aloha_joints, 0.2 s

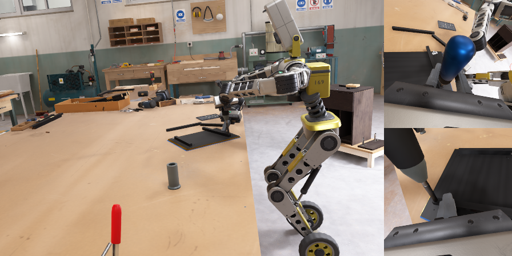R joints 74 18 -101 105 -150 34 51, 418 140 37, 36 73 -57, 90 -44 0, 0. L joints 102 75 -110 114 -38 46 -61, 407 167 162, 13 -83 -54, -97 -22 10, 34. Torso joints 309. Base. Camera 317 1846 521, 15 -95 -26, -99 -13 -8
[1.785, 1.301, -1.912, 1.989, -0.663, 0.799, -1.065, 0.31, 1.285, 0.310, -1.758, 1.831, -2.615, 0.599, 0.893, 0.00, 0.309, 0.000, 0.000, 0.000]

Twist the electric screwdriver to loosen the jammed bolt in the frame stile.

[1.746, 1.370, -1.878, 2.012, -0.583, 0.775, -1.189, 0.21, 1.277, 0.293, -1.786, 1.801, -2.592, 0.609, 0.886, 0.00, 0.309, 0.000, 0.000, 0.000]
